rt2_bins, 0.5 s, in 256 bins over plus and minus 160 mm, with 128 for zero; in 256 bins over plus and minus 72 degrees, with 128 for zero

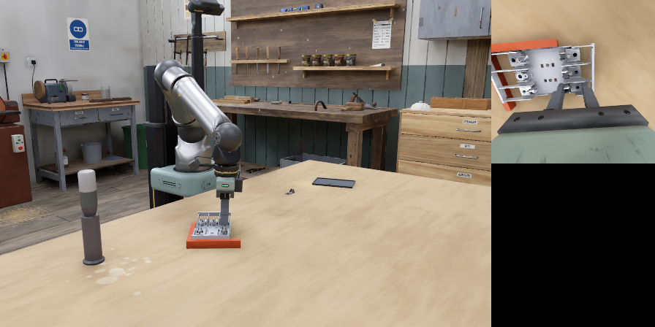R 517 -361 27, -5 -2 -100, -63 77 2, 34. Base. Camera 1267 -1221 430, -60 77 -22, 79 62 0

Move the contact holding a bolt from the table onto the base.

0 128 128 126 128 128 128 184 128 128 128
